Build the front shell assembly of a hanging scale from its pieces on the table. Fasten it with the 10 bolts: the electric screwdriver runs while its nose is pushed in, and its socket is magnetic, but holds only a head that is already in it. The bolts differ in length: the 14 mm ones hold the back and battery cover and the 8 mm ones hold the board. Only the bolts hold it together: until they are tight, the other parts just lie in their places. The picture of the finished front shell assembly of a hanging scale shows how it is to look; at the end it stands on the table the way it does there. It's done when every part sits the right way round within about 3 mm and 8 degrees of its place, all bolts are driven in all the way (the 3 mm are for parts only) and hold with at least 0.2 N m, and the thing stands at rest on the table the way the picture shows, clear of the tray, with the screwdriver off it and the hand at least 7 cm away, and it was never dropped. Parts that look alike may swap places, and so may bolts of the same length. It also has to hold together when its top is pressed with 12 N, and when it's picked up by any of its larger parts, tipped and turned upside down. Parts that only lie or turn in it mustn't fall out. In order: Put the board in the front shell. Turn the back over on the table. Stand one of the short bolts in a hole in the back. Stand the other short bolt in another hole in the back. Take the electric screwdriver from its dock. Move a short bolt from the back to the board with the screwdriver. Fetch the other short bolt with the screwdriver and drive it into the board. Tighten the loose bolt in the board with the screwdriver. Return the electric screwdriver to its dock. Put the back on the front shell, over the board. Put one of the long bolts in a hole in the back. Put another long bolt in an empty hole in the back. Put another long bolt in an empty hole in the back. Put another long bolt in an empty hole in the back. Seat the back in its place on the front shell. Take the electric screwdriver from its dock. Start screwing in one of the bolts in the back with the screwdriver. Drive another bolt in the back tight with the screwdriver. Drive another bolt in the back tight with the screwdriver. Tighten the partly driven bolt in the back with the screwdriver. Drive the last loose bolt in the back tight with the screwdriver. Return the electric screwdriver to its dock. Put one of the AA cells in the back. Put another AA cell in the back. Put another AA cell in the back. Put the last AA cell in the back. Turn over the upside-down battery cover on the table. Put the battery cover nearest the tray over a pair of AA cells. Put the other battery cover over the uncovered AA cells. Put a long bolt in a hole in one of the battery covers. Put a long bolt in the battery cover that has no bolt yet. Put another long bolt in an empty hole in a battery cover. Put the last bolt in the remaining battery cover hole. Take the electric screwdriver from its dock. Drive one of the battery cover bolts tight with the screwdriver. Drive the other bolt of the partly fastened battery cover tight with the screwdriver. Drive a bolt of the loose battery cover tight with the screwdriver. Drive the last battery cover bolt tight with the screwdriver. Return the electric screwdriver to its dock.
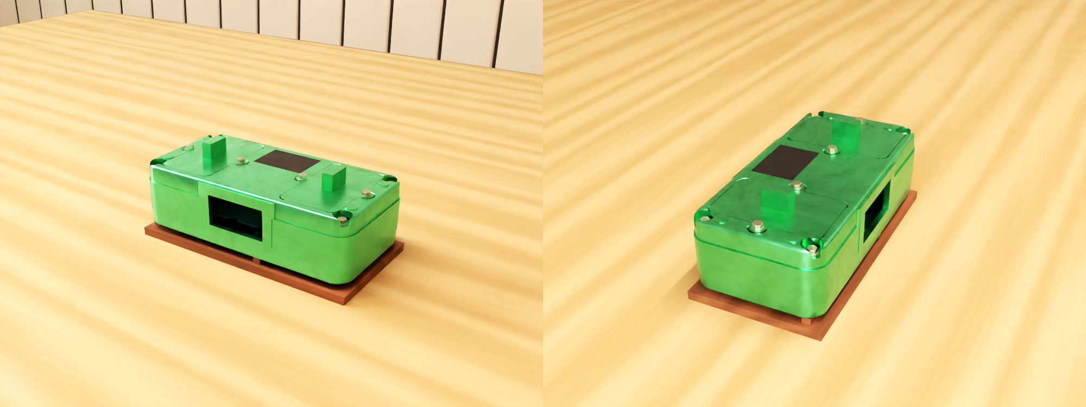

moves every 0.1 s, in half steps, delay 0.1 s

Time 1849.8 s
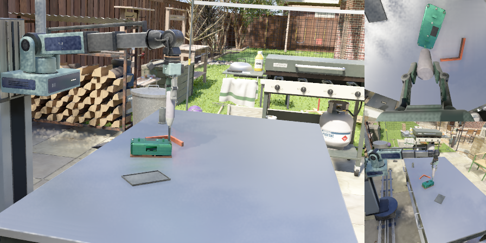C513 R492578691502600500456501590037e470524702

hold
hold
R501510498
hold
R501512498
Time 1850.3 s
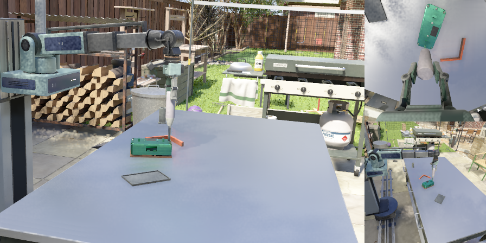C513 R492578691502600500456501590037e470524702

hold
R500510500
hold
R500510500
hold
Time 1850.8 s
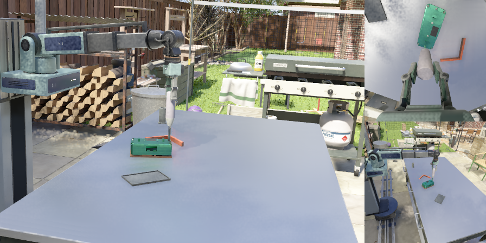C513 R492579691501600500456501590037e470524702

R500512500
hold
hold
hold
hold
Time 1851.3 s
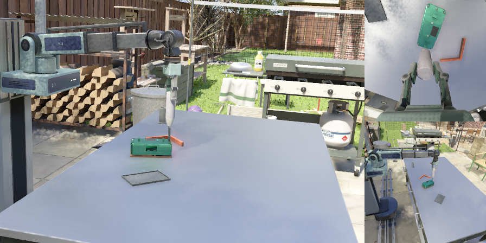C513 R492579691502600500456501590037e470524702

hold
hold
hold
hold
hold
